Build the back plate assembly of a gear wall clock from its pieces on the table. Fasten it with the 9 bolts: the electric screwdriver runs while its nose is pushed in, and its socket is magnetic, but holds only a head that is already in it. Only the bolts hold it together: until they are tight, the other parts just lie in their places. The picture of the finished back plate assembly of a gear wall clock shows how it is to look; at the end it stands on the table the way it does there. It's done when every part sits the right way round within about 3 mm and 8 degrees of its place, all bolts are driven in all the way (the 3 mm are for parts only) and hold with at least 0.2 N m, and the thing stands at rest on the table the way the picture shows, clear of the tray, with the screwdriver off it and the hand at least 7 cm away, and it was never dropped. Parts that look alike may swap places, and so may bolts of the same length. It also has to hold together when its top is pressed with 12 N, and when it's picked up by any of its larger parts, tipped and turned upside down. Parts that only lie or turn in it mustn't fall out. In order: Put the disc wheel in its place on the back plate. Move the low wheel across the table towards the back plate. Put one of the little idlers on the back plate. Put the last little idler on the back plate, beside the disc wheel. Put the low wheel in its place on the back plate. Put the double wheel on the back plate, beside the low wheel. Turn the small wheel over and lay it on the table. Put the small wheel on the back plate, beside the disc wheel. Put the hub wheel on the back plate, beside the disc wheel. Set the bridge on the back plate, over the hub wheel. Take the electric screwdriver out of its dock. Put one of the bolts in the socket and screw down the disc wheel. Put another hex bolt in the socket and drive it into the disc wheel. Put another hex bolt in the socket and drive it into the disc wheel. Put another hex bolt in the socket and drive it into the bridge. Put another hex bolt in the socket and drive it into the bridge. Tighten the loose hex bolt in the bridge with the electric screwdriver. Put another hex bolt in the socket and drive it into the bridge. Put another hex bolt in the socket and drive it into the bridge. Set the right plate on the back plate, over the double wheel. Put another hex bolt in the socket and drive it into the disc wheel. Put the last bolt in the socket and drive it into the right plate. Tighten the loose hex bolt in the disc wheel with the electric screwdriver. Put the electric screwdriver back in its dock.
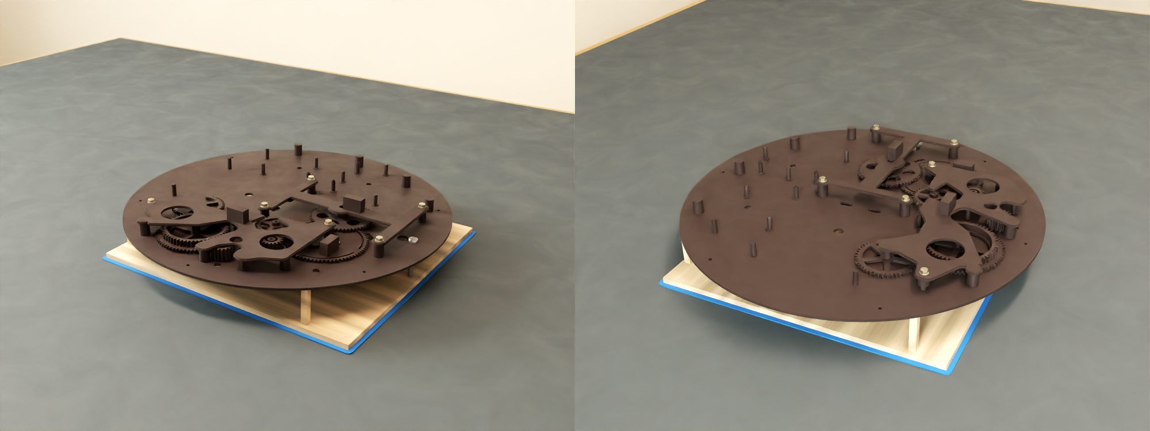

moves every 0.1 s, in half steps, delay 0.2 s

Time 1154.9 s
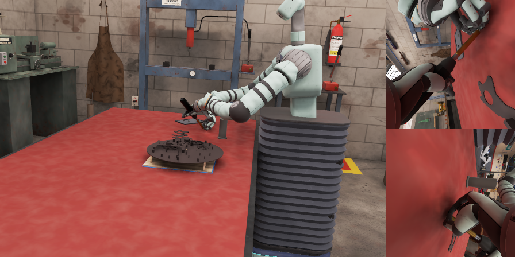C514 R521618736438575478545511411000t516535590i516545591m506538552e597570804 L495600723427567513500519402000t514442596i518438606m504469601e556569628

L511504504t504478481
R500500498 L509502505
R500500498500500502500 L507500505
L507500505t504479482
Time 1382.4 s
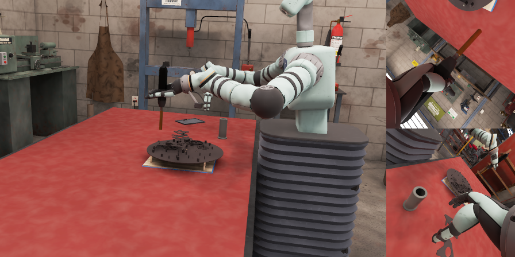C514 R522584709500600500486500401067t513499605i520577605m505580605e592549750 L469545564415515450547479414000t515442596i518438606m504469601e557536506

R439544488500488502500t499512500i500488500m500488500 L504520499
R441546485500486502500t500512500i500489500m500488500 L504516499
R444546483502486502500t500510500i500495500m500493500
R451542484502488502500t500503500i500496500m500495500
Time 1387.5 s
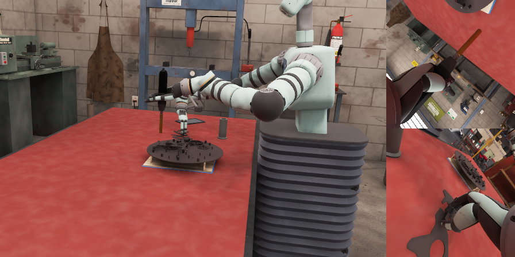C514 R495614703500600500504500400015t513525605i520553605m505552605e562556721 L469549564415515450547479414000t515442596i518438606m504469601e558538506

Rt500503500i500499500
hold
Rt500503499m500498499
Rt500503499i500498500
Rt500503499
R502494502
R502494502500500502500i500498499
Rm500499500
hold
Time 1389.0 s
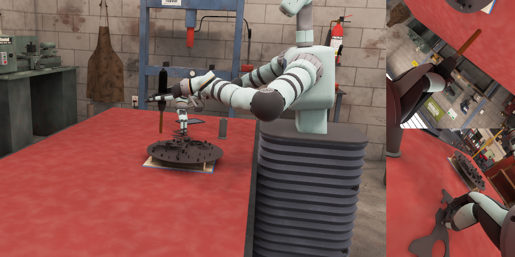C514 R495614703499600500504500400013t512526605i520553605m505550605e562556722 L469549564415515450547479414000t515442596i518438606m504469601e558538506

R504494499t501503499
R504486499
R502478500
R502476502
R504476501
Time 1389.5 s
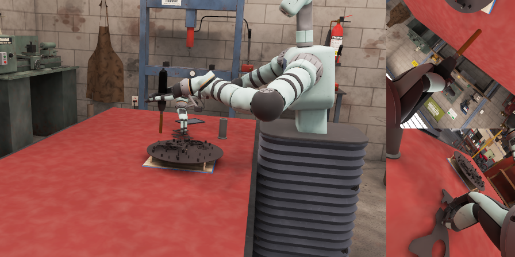C514 R495612703499600500504500400013t513526604i520553605m505550605e563556723 L469549564415515450547479414000t515442596i518438606m504469601e558538506

hold
R504494499
hold
hold
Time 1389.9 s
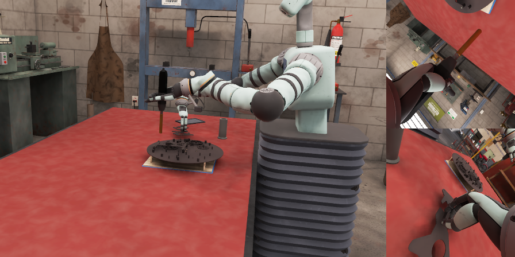C514 R495609703499600500504500400013t513526604i520553605m505550605e563555724 L469549564415515450547479414000t515442596i518438606m504469601e558538506

hold
hold
hold
hold
hold
hold
hold
hold
hold
hold
hold
hold
hold
hold
Lt503480484
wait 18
L504492499
L504484499
L502476502
L502468500
R502492502 L502472500
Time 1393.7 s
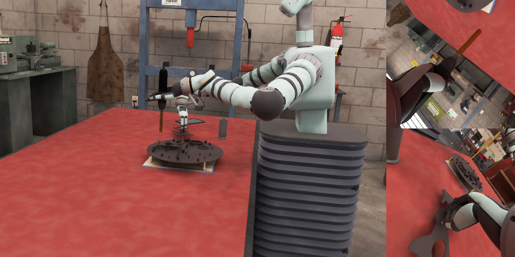C514 R495609703499600500504500400013t513526604i520553605m505550605e563555724 L469547564415515450547479414000t515442596i518438606m504469601e558537506

R502480502 L504496501
R500466500500506500500 L507518505
R502454498500518500500 L507522505
R505448491500530500500 L507514505
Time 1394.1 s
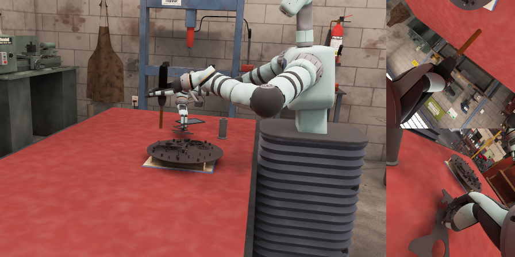C514 R495606703499600501502501400013t513526604i520553605m505550605e564554725 L470546564415515450547479414000t515442596i518438606m504469601e558537506

R506450477498538500500
R505458459498542500500
R507474444498542500500 L502496502
R510488436498542500500t501502500
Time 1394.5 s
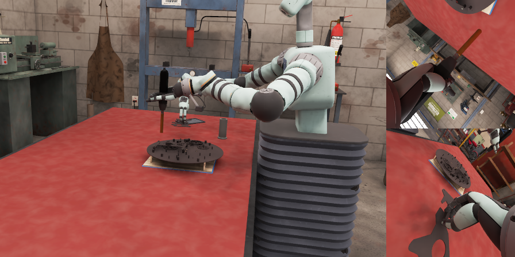C514 R495596698499600501475501403013t513526604i520553605m505550605e570555732 L470549565415515450547479414000t515442596i518438606m504469601e558538507

R509494434498542500500
R512496435498542500500
R509494434498542500500
R509494434500542500500
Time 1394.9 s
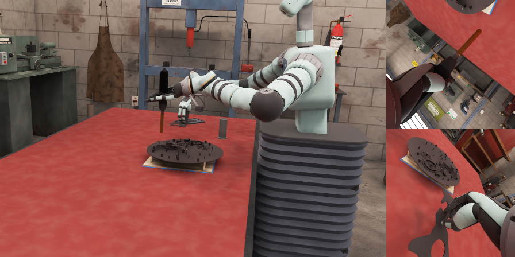C514 R497594683500600501445500416013t513526605i520553605m505550605e574558733 L470549565415515450547479414000t515442596i518438606m504469601e558539507

R512494435500542500500e493522473
R512494437500542500500
R512496435500542500500
R512496435498542502500
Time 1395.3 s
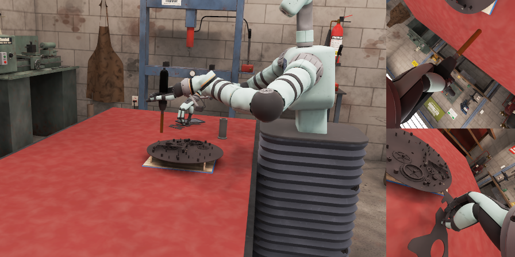C514 R499594669500600501421501438013t513526605i520553605m505550605e573563728 L470549565415515450547479414000t515442596i518438606m504469601e558539507

R512496437498542502500
R512496437500542500500
R510494438500542500500
R510494436500542500500
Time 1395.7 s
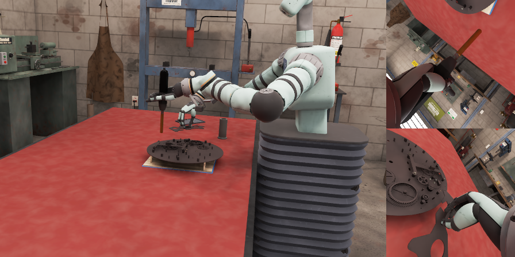C514 R501594654500600501406500466013t513526605i520553605m505550605e569568717 L470549565415515450547479414000t515442596i518438606m504469601e558539507

R510494436500542500500
R510494438500540502500
R509498442500538500500e485506423 Lt504480484
R510502448500534500500e483496436
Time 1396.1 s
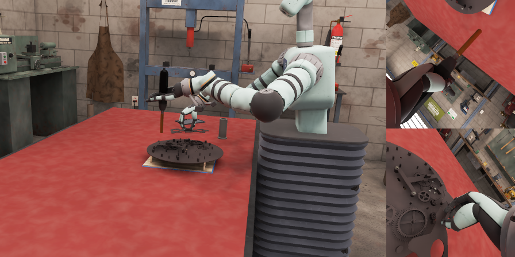C514 R502593640500600501400500498013t513526605i520553605m505550605e566572699 L470549565415515450547479414000t515442596i518438606m504469601e558539507

R507508458500526502500
R508512472500518502500
R506514487
R503512495500502500500
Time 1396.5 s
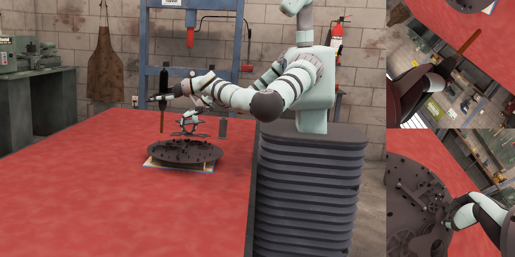C514 R503595630500600501402500518012t513526605i520553605m505550605e565573687 L470549565415515450547479414000t515442596i518438606m504469601e558539507

R502506500
Rt500502499
hold
hold
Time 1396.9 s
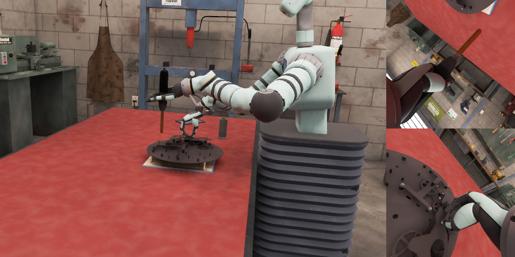C514 R503597630500600501402500519012t513526605i520553605m505550605e565573686 L470549565415515450547479414000t515442596i518438606m504469601e558539507

Ri499497500
hold
hold
hold
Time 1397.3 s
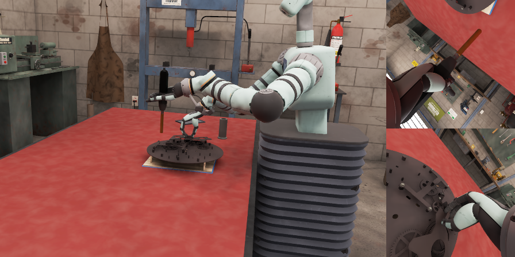C514 R503597630500600501402500519012t513526604i520553606m505550605e565573686 L470549565415515450547479414000t515442596i518438606m504469601e558539507

Rt500502500i500499500m500499500
hold
Ri500499499
Rt500502500
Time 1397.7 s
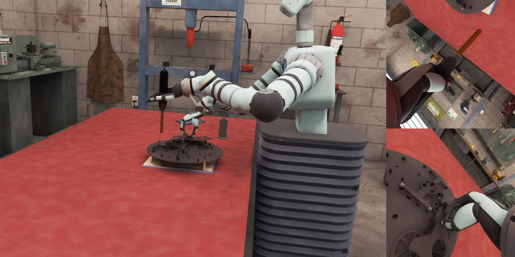C514 R503597630500600501402500519011t513527604i520552606m505550605e565573686 L470549565415515450547479414000t515442596i518438606m504469601e558539507

hold
hold
hold
hold
